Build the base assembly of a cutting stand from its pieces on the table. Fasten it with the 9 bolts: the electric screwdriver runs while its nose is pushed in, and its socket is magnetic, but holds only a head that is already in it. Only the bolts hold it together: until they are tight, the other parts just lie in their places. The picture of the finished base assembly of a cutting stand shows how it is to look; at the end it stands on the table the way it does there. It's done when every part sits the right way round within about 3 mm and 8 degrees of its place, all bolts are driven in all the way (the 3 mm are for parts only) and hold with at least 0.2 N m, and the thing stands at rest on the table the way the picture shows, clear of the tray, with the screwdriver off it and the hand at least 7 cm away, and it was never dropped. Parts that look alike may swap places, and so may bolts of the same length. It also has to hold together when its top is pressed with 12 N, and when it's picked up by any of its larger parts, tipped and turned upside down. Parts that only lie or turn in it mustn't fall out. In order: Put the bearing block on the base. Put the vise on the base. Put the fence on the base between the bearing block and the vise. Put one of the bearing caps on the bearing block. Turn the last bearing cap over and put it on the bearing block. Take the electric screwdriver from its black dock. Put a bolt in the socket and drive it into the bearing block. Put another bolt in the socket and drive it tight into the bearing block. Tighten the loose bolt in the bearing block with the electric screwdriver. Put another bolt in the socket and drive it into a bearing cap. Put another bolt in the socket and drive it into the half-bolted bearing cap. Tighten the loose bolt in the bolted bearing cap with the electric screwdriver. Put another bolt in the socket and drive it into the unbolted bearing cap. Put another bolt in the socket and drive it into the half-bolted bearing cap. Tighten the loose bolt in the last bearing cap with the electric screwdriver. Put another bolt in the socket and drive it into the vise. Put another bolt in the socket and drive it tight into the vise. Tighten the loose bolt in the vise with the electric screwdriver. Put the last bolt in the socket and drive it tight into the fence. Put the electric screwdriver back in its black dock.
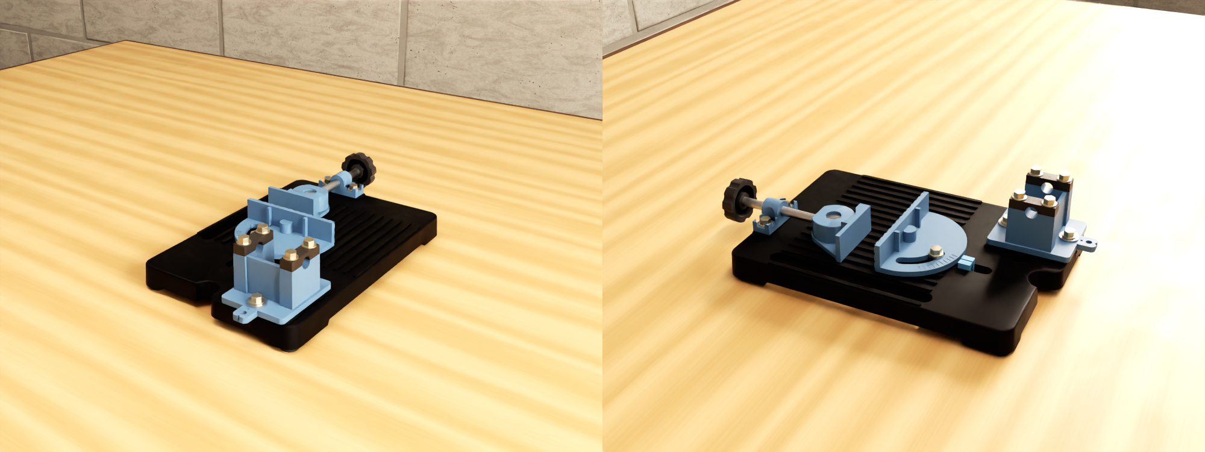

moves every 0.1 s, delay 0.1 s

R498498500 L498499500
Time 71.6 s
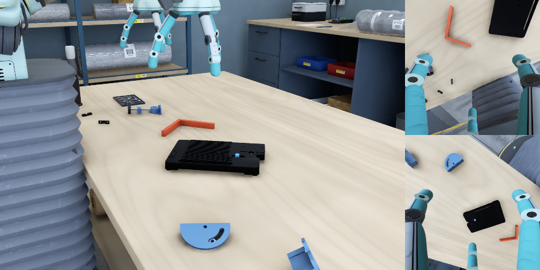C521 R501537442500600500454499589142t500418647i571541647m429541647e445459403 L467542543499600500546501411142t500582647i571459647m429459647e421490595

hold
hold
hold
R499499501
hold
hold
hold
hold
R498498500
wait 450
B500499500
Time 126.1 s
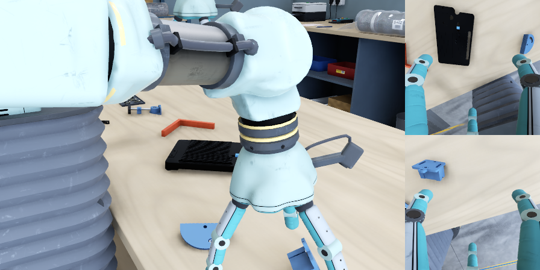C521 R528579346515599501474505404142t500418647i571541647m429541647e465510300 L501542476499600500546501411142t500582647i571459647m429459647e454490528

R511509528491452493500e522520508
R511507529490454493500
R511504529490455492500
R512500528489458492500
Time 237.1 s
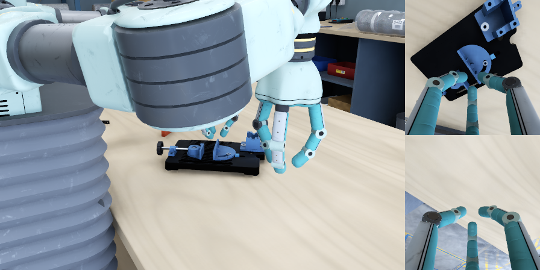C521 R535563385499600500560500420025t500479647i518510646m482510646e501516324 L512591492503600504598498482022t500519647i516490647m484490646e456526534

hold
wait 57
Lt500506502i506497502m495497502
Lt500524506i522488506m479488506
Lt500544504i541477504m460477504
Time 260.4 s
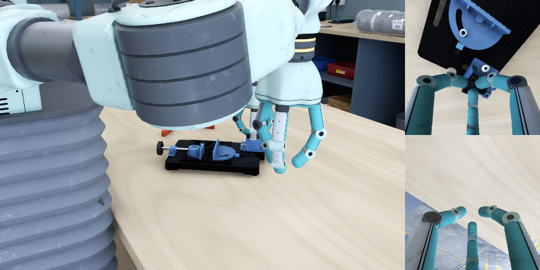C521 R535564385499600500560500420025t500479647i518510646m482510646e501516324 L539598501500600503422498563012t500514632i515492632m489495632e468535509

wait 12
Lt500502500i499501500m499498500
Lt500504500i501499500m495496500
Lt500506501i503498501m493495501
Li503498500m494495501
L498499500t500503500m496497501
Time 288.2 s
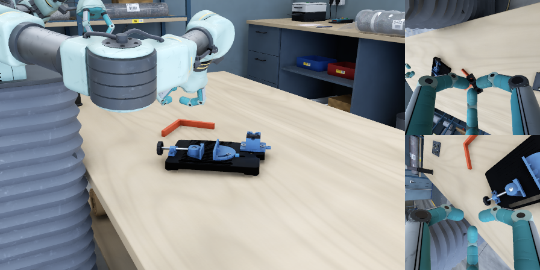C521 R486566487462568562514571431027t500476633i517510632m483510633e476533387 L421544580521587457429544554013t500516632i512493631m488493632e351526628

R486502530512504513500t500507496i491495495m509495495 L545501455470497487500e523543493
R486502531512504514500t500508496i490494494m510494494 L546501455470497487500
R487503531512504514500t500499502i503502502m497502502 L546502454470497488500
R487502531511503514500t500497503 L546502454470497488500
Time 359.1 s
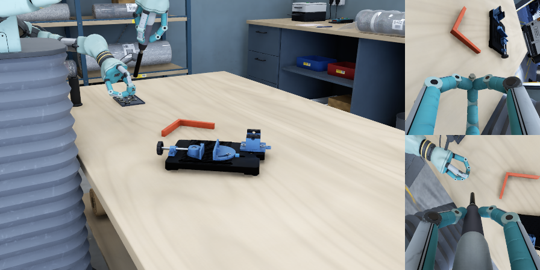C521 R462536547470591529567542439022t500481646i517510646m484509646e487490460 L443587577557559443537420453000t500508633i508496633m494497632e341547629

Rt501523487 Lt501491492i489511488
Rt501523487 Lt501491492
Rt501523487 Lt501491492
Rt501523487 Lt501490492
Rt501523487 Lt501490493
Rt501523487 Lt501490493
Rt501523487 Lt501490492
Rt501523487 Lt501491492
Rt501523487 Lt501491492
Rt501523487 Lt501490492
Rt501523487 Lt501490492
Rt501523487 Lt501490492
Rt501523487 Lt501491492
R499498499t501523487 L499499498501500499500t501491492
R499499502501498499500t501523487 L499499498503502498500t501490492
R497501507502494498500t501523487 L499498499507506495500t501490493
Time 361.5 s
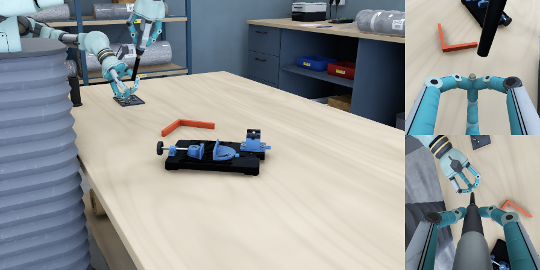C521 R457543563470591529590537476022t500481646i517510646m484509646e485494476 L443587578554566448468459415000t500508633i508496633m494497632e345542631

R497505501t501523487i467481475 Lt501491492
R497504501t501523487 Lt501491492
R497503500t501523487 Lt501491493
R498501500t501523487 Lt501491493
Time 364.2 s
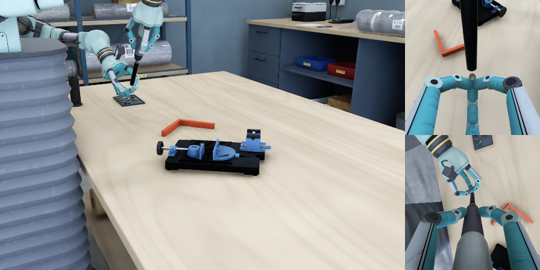C521 R456547564470591530590537477022t500481646i517510646m484509646e485496477 L443587578553567448461465415000t500508633i508496633m494497632e345542631

R496502501t501523487 Lt501491493
R497503501t501523487i467481474 Lt501491493
R497503500t501523487 Lt501491493
R498502500t501523487 Lt501491493
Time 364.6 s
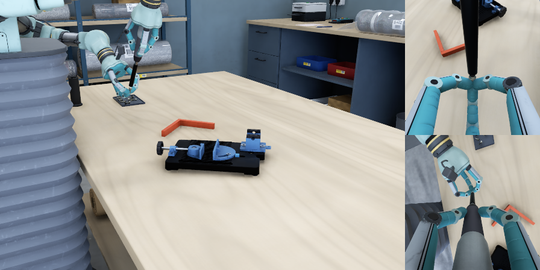C521 R455549565470591529590537478022t500481646i517510646m484509646e485497478 L443587578553567448461465415000t500508633i508496633m494497632e345542631

R498501500t501523487 Lt501491493
R499500499t501523487 Lt501491493
R499500499501499500500t501523487 Lt501491493
R499499499501496499500t501523487 Lt501491493
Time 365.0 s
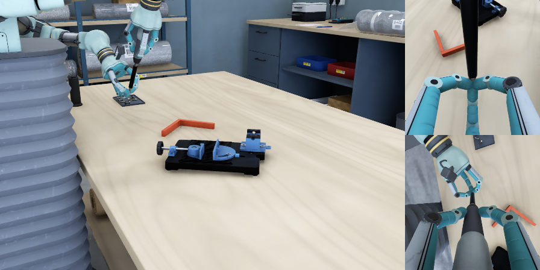C521 R455549566470591529590537478022t500481646i517510646m484509646e485497479 L443587578553567448461465415000t500508633i508496633m494497632e345542631

R499499499501498499500t501523487 Lt501491493
R499498499499504501500t501523487 Lt501491493
R498498498t501523487 Lt501491493
R498498498500499500500t501523487 Lt501491493
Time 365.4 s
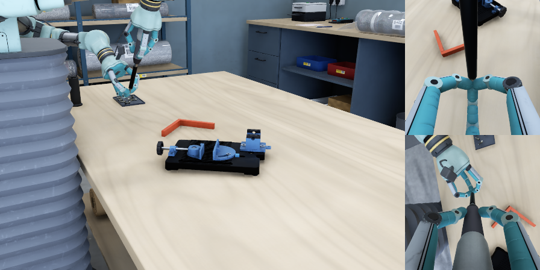C521 R454550566470591529590537477022t500481646i517510646m484509646e485498479 L443587578553567448461465415000t500508633i508496633m494497632e345542631

R499498498502496499500t501523487 Lt501491493
R500499498500501500500t501523487 Lt501491493
R500499498499504501500t501523487 Lt501491493
R500498499500499500500t501523487 Lt501491493
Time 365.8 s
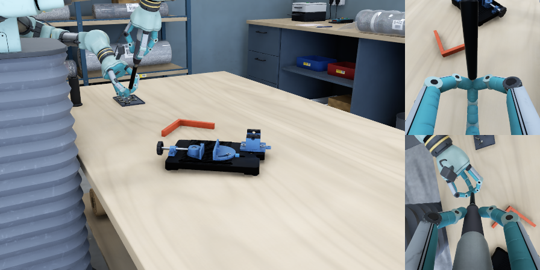C521 R454550566470591530590537477022t500481646i517510646m484509646e485498479 L443587578553567448461465415000t500508633i508496633m494497632e345542631

R499498500502495499500t501523487 Lt501491493
R499498499501498499500t501523487i468480474 Lt501491493
R499498498500502500500t501523487 Lt501491493
Rt501523487 Lt501491493
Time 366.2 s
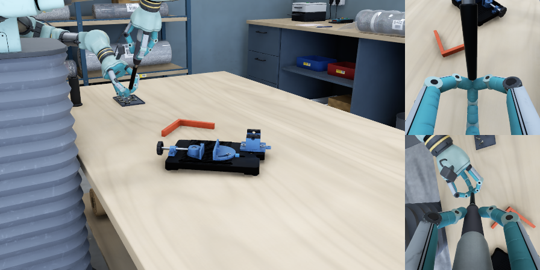C521 R454550566470591529591537480022t500481646i517510646m484509646e485498479 L443587578553567448461465415000t500508633i508496633m494497632e345542632

R499498498500501501500t501523487 Lt501491493
Rt501523487 Lt501491493
Rt501523487 L500498498t501491493
Rt501523487 Lt501491493
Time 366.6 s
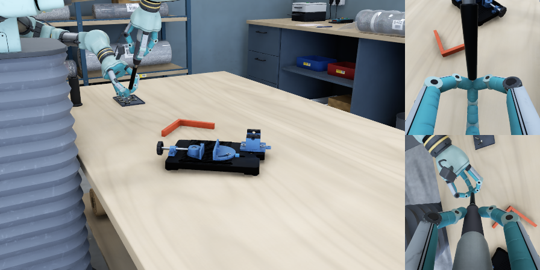C521 R454550566470591530590537478022t500481646i517510646m484510646e485498479 L443587578553567448461465415000t500508633i508496633m494497632e345542631

Rt501523487 Lt501491493
Rt501523487 Lt501491493
Rt501523487 Lt501491493
Rt501523487 Lt501491493
Rt501523487 Lt501491493
Rt501523487 Lt501491493
Rt501523487 Lt501491493
Rt501523487i468481475 Lt501491493
Rt501523487 Lt501491493
Rt501523487 Lt501491493
Rt501523487i468480474 Lt501491493
Rt501523487 Lt501491493
Rt501523487 Lt501491493
Rt501523487i468480475 Lt501491493
Rt501523487 Lt501491493
Rt501523487 Lt501491493
Rt501523487 Lt501491493
Rt501523487 Lt501491493
Rt501523487 Lt501491493
Rt501523487 Lt501491493
Rt501523487 Lt501491493
Rt501523487 Lt501491493
Rt501523487 Lt501491493
Rt501523487 Lt501491493
Rt501523487 Lt501491493
Rt501523487 Lt501491493
Rt501523487 Lt501491493
Rt501523487 Lt501494495i492507492m502501499
Rt501523487 Lt500499499i498502498m501500500
Rt501523487 Lt500501500i501500500m499499500
Rt501523487 Lt500503500i502499500m498499500
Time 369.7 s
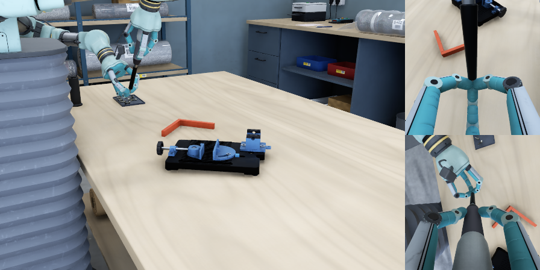C521 R454550566470591529590537478022t500481646i517510646m484510646e485498479 L443587577553567448461465415001t500509633i508496633m494497633e345542631

Rt501523487 Lt500504500i504498500m497498500
Rt501523487 Lt500506500i505497500m494497500
R500497498t501523487i467481474m530484479 Lt500507500i505497500m493496500
Rt501523487 Lt500504500m495497500
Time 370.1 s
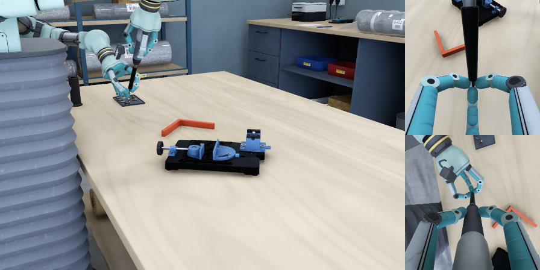C521 R454550566470591529590537478022t500481646i517510646m484509646e485498479 L443587577553567448461465415010t500514633i512493633m490494632e345542631

Rt501523487
Rt501523487i467480474
R500497498t501523487 L499499499
R501493497t501523487
R503488495t501523487
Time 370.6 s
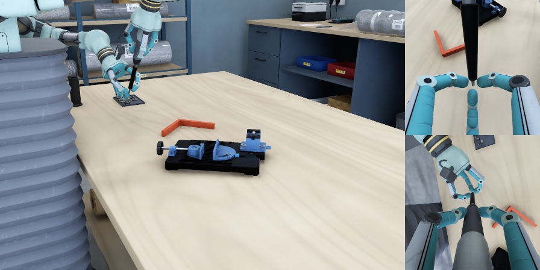C521 R454550566469591530590538478022t500481646i517510646m484509646e485498479 L443587577553567448461465415017t500517633i514492633m486492633e345542631

R506483492t501523487 L498497500
R510483489499501499500t501523487 L495494502t500499500i499500500m501500500
R518488484497503499500t501523487 L490487507t500496499i496502498m504502498
R526494478496504498500t501523487 L487483513500499501500t500494497i492504495m508504495
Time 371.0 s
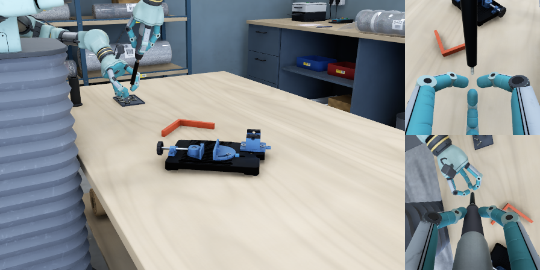C521 R457545563470591529590537477022t500481646i517510646m484509646e485495477 L442586578553567448461465415016t500516633i514492633m486492633e345541632

R536499470494506497500t501523487 L487485519499496505500t500492495i489506492m511506492
R544501464493507496500t501523487 L490491526498491511500t500493496i491505494m509505494
R550502461492509496500t501523487 L492498537497484519500t500502503i504498504m496498504
R552503460492509496500t501523487 L493503548496477526500t500504504
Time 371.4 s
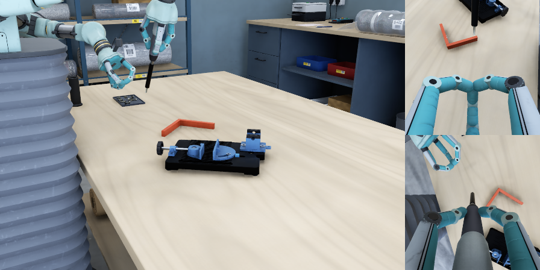C521 R471546553476594524589532468022t500481646i517510646m484509646e486492469 L438582586551571451470460413000t500509629i506497628m494497628e340535634

R552504459492509496500t501523487 L493505556496471530500
R551503459492509495500t501523487 L492506561497467531500
R551503459492509495500t501523487 L492507563499464530500
R551503459492509495500t501523487 L492507563500462529500
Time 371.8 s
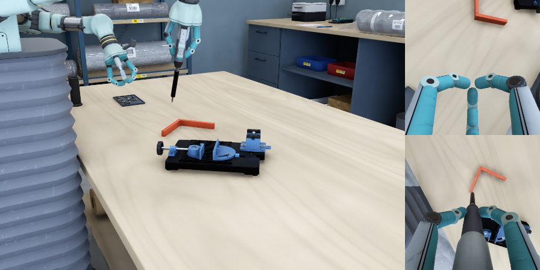C521 R490548538483597517586523455022t500481646i517510646m484509646e487489459 L435585608538585463519454413010t500513633i511494632m489494632e342530635

R551503459492509495500t501523487 L492507562502461527500
R552503459492509495500t501523487 L491507563504460526500
R552502460493509494500t501523487 L491507563507459524500
R551502460493509494500t501523487 L492507562508459522500
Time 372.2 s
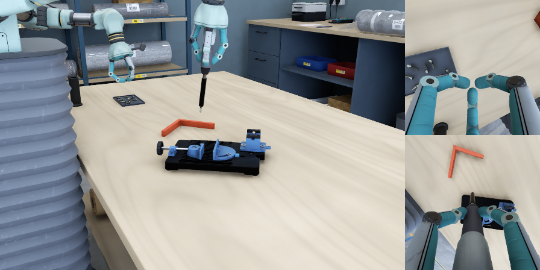C521 R510550524490599509581514443022t500481646i517510646m484509646e487487453 L431588632521596479571471436010t500513633i511493633m489494632e348527636

R548502461493508494500t501523487 L493506558510461519500
R544503464494508495500t501523487 L493508551510466516500
R534505472496506495500t501523487 L495513537509475511500
R523510480497504496500t501523487 L496521524506484507500
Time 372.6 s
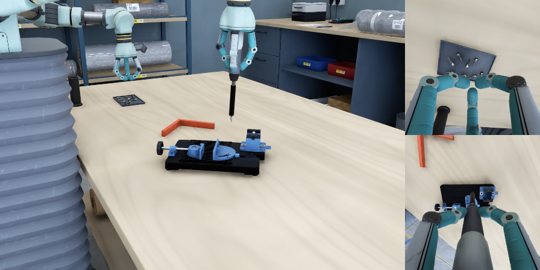C521 R529552509497600502575503434022t500481646i517510646m484509646e487487451 L428592654502600496597497478010t500513633i511493633m489494632e359525636

R512518489498502498500t501523487 L498530512504492503500
R505524495499501499500t501523487 L498533505
R500521498t501523487 L499527500
R498514499t501523487 L500516499
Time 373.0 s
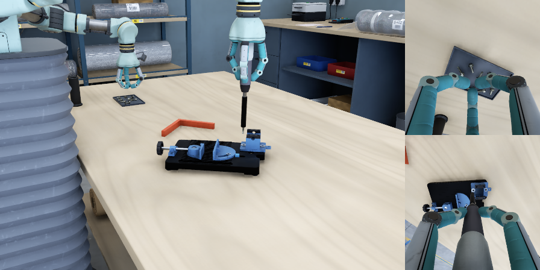C521 R532559506499600500574501432022t500481646i517510646m484509646e488490452 L428602658499600499599501485010t500513633i511493633m489494632e362529635

R498507499t501523487
R499504499t501523487 L499501499
R499503499t501523487
R499502499t501523487
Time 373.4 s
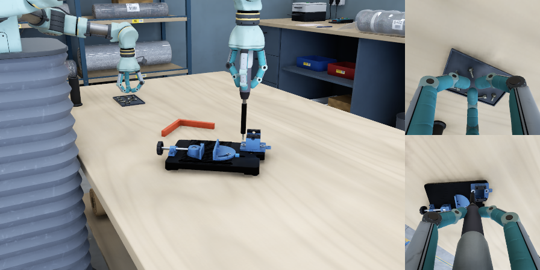C521 R532563506499600500574500432022t500481646i517510646m484509646e488493451 L428606658499600500599500485010t500513633i511493633m489494632e363531634

R499502499t501523487
R499501499t501523487
Rt501523487
Rt501523487
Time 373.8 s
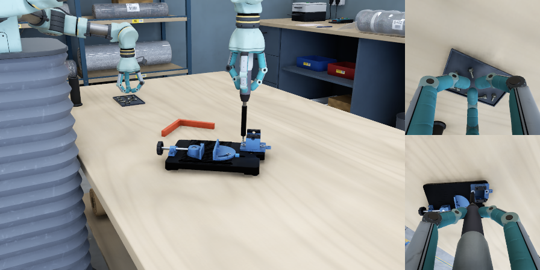C521 R532564507499600500574500432022t500481646i517510646m484509646e488494452 L428606658499600500599500485010t500513633i511493633m489494632e363532634

Rt501523487
Rt501523487
Rt501523487
Rt501523487
Rt501523487m529485479
Rt501523487
Rt501523487
Rt501523487
Rt501523487i468479474
Rt501523487
Rt501523487
Rt501523487
Rt501523487
Rt501523487
Rt501523487
Rt501523487
Rt501523487
Rt501523487
R499498498t501523487
R499500497t501523487
R500501497t501523487
Rt501523487m529484480
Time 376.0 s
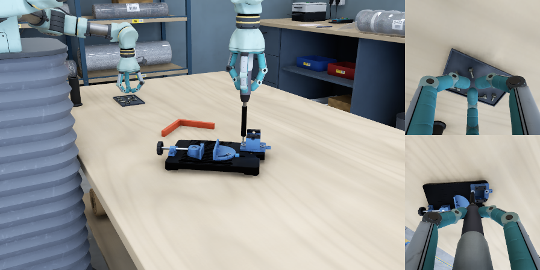C521 R532564506499600500574500432022t500481646i517510646m484509646e488494452 L428606658500600500599500485010t500513633i511493633m489494632e363532634

R500500498t501523487
R499501499t501523487
R498502499t501523487
R498501499t501523487
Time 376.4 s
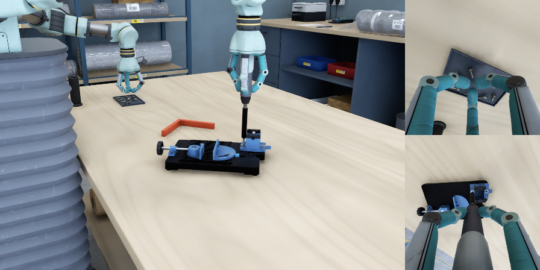C521 R533566506499600500574500432022t500481646i517510646m484509646e489495452 L428606658500600500599500485010t500513633i511493633m489494632e363532634

R498500499t501523487
Rt501523487i468480474
Rt501523487
Rt501523487
Rt501523487
Rt501523487
Rt501523487
Rt501523487
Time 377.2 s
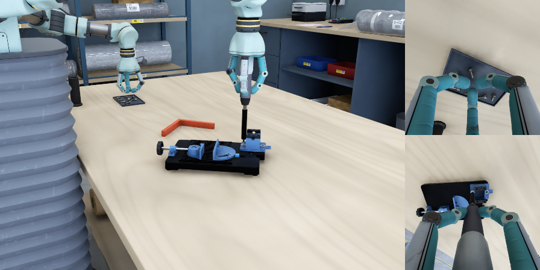C521 R533566506499600500574500432022t500481646i517510646m484509646e489495452 L428606658499600500599500485010t500513633i511493633m489494632e363532634

Rt501523487
Rt501523487
Rt501523487
Rt501523487
Rt502523487
Rt502523487
Rt502523487
Rt502523487
Rt502523487
Rt502523487
Rt502523487
Rt502523487
Rt502523487
Rt502523487
Rt502524487
Rt502524487m528484480
Rt502523487
Rt502523487
R499498498t502523487
Rt502524487
Rt502524487i467480474
Rt502524487
Rt502524487
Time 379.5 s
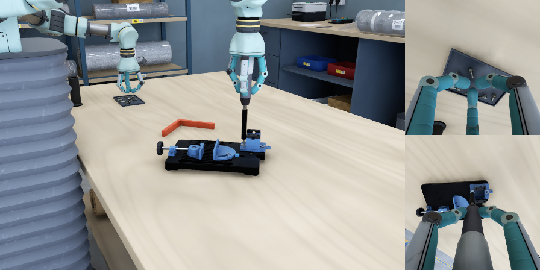C521 R533566506499600500574500432022t500481646i517510646m484509646e489495451 L428606658500600500599500485010t500513633i511493633m489494632e363532634

Rt502524487
Rt502524487 L499499499
R499499499t502524487i468479474 L498504499500502500500
R498500498t502524487 L498509499500503500500
R498502498t502524487 L498514499500504500500
R498502498t502524486m528485480 L499515500500504500500
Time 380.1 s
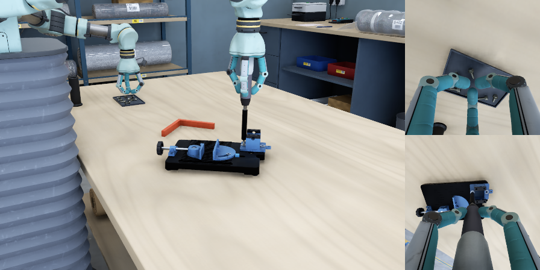C521 R533567506499600500574500432022t500481646i517510646m484509646e489496451 L428607658499600500598501483010t500513633i511493633m489494632e363532634

R499502499t502524487 L499513499500503500500
R499501499t502524487i468480475 L499509499t500495500i496502500m504502500
R499500499t502524487 L499504499
R498500499t502524487i468480474 Lt500495500i496503500m504502500
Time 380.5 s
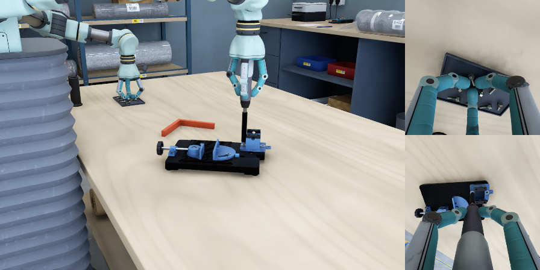C521 R533568506499600500574500432022t500481646i517510646m484509646e489497451 L427613658499600500598501479009t500512633i511494633m489494633e364535633

Rt502524487 Lt500501500i500501500m504503500
R499500499t502524487 Lt500498498i497502497m503502497
R499499499t502524487 Lt500497497i495503496m504503496
Rt502524487 Lt500495498m503502497
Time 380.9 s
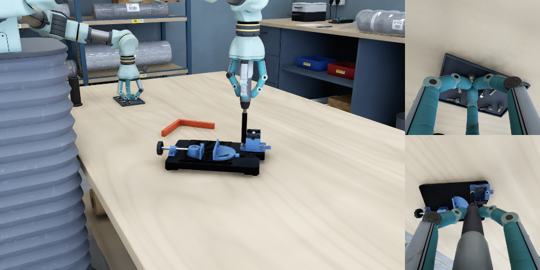C521 R533569506499600500574500432022t500481646i517510646m484509646e489497452 L427613658499600500598501479002t500509632i508495632m493496632e364535633

Rt502524487m528485481 Li496503498
Rt502524487
Rt502524487 Lt500497498
Rt502524487
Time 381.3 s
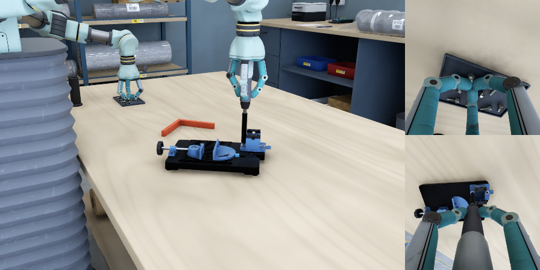C521 R533569506499600500574500432022t500481646i517510646m484509646e489497452 L427613658499600500598501479001t500508632i507495632m493496631e364535633

Rt502524487
Rt502524487 Li497504497
Rt502524487i468480475
Rt502524487
Rt502524487 Lm502501499
Rt502524487
Rt502524487
Rt502524487
Rt502524487 Li497505497
Rt502524487
Rt502524487
Rt502524487
